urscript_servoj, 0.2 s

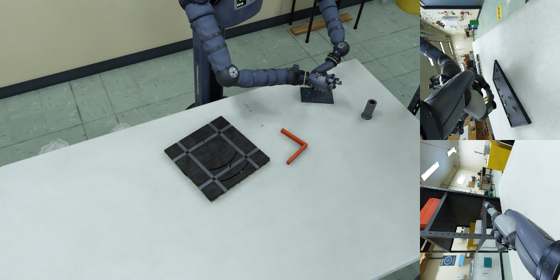R joints 49 10 -95 78 117 46 58, 565 162 201, 33 88 35, 92 -21 -34, 0, tips 66 95 80, 22 35 67, 6 30 60, -11 27 55, -28 41 72. L joints 25 50 -53 87 -57 49 22, 477 164 37, 61 -52 -59, 65 76 0, 0, tips 20 -40 107, 19 -52 107, 7 -45 63, -10 -43 56, -22 -42 51. Torso joints 738. Base. Camera 1246 -1119 1369, -49 41 -77, 64 77 0
servoj([0.8524, 0.1667, -1.6499, 1.3611, 2.0378, 0.8060, 1.0201]) # right
rq_move(255) # right
set_thumb([0.066, 0.095, 0.080]) # right
set_index([0.022, 0.035, 0.067]) # right
set_middle([0.006, 0.030, 0.060]) # right
set_ring([-0.011, 0.027, 0.055]) # right
set_little([-0.028, 0.041, 0.072]) # right
servoj([0.4290, 0.8765, -0.9225, 1.5177, -1.0032, 0.8612, 0.3755]) # left
rq_move(255) # left
set_thumb([0.020, -0.040, 0.107]) # left
set_index([0.019, -0.052, 0.107]) # left
set_middle([0.007, -0.045, 0.063]) # left
set_ring([-0.010, -0.043, 0.056]) # left
set_little([-0.022, -0.042, 0.051]) # left
set_torso([0.738])
set_base([0.000, 0.000, 0.0000])

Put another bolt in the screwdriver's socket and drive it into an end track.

servoj([0.8445, 0.1620, -1.6517, 1.3546, 2.0271, 0.8140, 1.0291]) # right
set_thumb([0.064, 0.096, 0.080]) # right
set_index([0.022, 0.035, 0.064]) # right
set_middle([0.005, 0.032, 0.059]) # right
set_ring([-0.011, 0.029, 0.052]) # right
set_little([-0.028, 0.041, 0.071]) # right
servoj([0.4244, 0.8775, -0.9201, 1.5170, -1.0001, 0.8609, 0.3676]) # left
set_thumb([0.017, -0.045, 0.104]) # left
set_index([0.020, -0.048, 0.105]) # left
